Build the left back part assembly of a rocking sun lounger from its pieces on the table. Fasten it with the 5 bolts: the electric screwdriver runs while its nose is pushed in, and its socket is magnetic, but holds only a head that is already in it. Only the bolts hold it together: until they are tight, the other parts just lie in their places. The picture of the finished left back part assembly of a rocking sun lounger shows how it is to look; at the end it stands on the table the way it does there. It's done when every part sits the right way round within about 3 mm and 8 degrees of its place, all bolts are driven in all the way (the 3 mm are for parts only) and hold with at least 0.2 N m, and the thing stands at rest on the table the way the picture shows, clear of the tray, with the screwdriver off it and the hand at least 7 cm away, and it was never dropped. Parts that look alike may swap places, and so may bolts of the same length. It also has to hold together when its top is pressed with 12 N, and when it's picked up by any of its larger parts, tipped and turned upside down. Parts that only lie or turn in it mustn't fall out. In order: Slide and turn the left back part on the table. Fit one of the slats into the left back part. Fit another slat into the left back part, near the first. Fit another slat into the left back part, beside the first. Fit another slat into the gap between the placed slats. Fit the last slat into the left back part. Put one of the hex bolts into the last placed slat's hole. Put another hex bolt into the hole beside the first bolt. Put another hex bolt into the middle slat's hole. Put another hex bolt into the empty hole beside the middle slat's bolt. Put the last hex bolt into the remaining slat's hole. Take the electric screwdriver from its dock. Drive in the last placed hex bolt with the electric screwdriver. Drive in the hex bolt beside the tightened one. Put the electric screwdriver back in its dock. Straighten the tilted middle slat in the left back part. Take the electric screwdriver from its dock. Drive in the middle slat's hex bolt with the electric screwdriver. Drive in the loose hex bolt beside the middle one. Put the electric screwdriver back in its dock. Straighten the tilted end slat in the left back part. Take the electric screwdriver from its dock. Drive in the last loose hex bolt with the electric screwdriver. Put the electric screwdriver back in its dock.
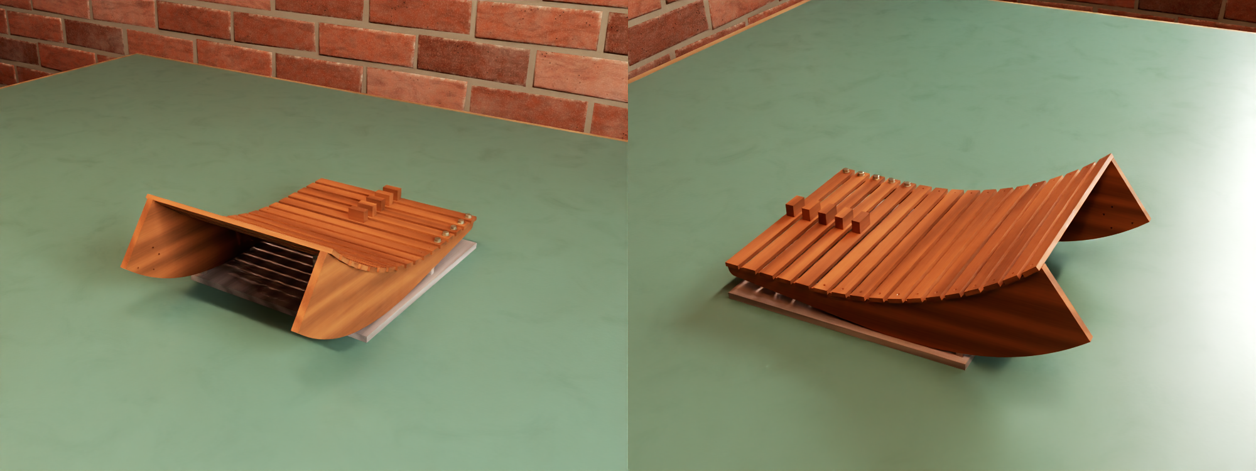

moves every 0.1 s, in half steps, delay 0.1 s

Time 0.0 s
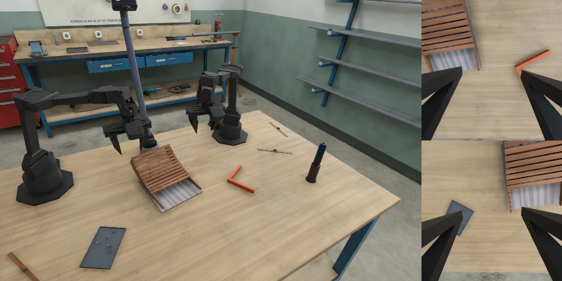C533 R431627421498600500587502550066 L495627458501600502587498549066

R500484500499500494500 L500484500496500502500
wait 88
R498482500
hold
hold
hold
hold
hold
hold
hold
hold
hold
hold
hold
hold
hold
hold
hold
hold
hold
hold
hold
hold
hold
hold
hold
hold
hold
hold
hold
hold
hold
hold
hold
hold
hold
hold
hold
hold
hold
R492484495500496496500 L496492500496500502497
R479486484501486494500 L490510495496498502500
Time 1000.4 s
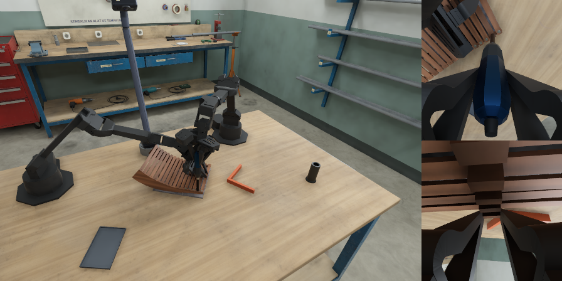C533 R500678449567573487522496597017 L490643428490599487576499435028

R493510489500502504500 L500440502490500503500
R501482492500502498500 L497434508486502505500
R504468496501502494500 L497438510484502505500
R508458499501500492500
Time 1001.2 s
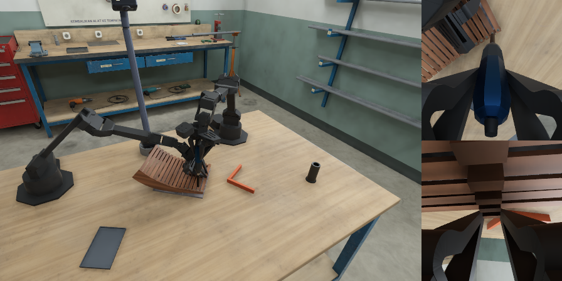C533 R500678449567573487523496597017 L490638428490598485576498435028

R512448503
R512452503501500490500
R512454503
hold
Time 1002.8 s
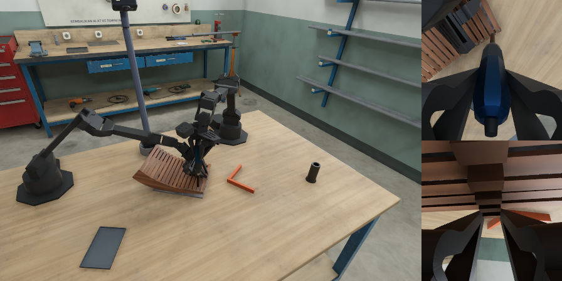C533 R500678449567573487523496597017 L490638428490598485576498435028

hold
hold
hold
hold
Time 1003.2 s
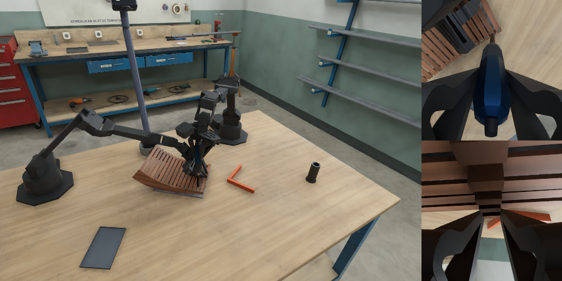C533 R500678449567573487523496597017 L490638428490598485576498435028

hold
hold
hold
hold
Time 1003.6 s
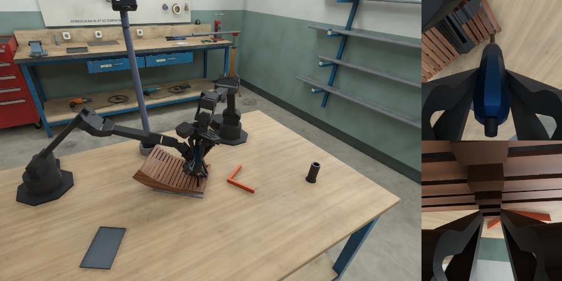C533 R500678449567573487523496597017 L490638428490598485576498435028

hold
hold
hold
hold
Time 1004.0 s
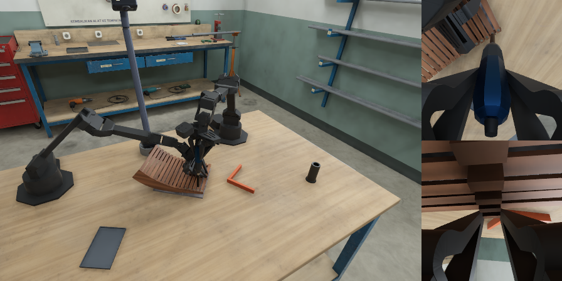C533 R500678449567573487523496597017 L490638428490598485576498435028

hold
hold
hold
hold
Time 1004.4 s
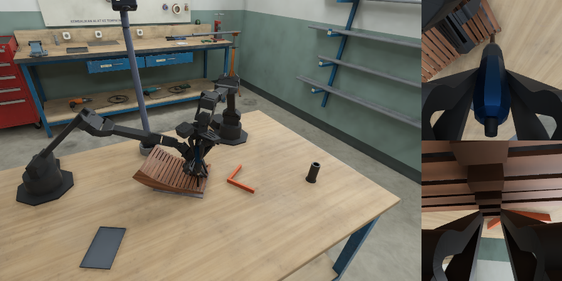C533 R500678449567573487523496597017 L490638429490598485576498435028

hold
hold
hold
hold
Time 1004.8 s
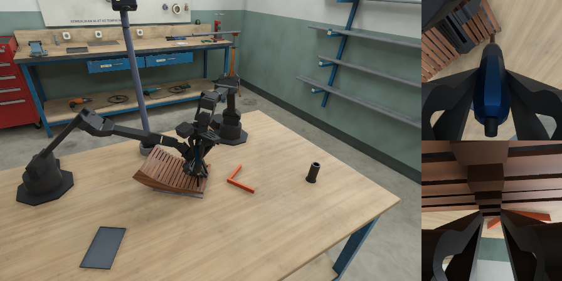C533 R500678449567573487523496597017 L490638429490598485576498435028

hold
hold
hold
hold
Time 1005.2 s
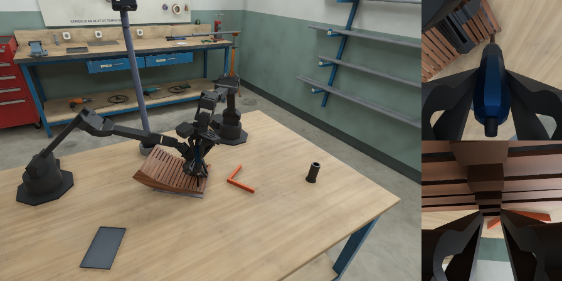C533 R500678449567573487523496597017 L490638429490598485576498435028

hold
hold
hold
hold
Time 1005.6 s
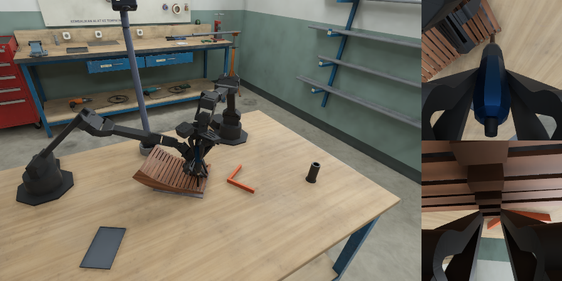C533 R500678449567573487523496597017 L490638429490598485576498435028

hold
hold
hold
hold
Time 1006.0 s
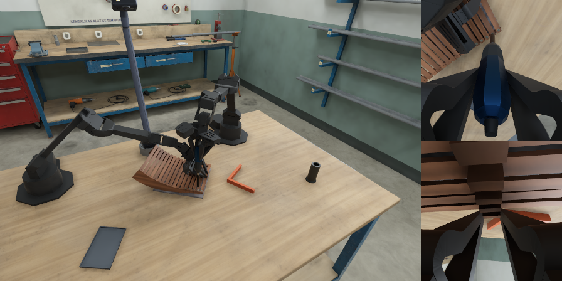C533 R500678449567573487523496597017 L490638429490598485576498435028

hold
hold
hold
hold
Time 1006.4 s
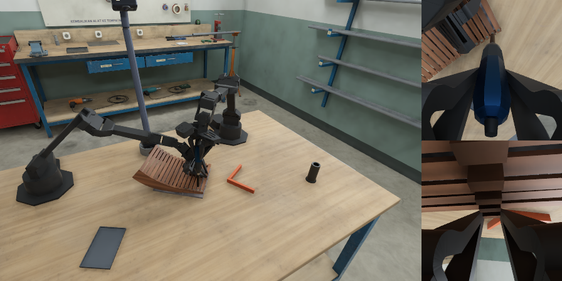C533 R500678449567573487523496597017 L490638429490598485576498435028

hold
hold
hold
hold
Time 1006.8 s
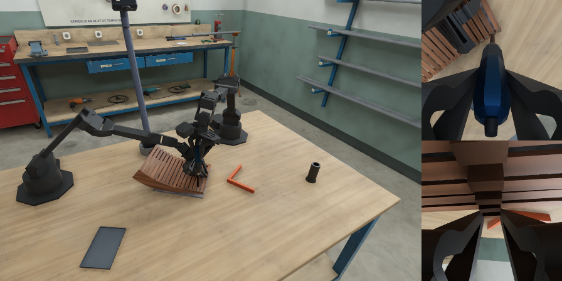C533 R500678449567573487523496597017 L490638429490598485576498435028

hold
hold
hold
hold
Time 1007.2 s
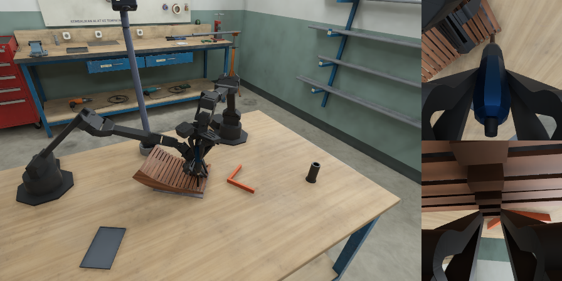C533 R500678449567573487523496597017 L490638429490598485576498435028

hold
hold
hold
hold
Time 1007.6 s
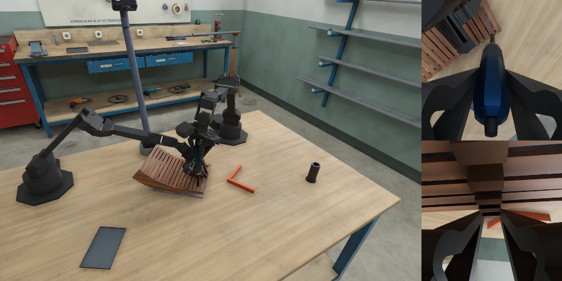C533 R500678449567573487523496597017 L490638429490598485576498435028

hold
hold
hold
hold
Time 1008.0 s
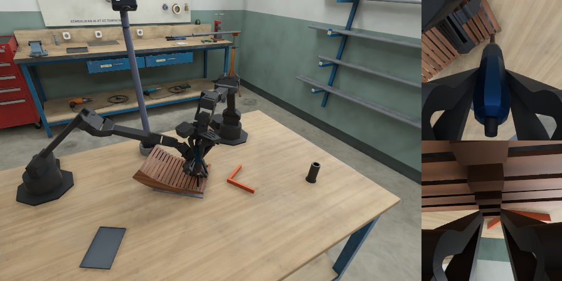C533 R500678449567573487523496597017 L490638429490598485576498435028

hold
hold
hold
hold
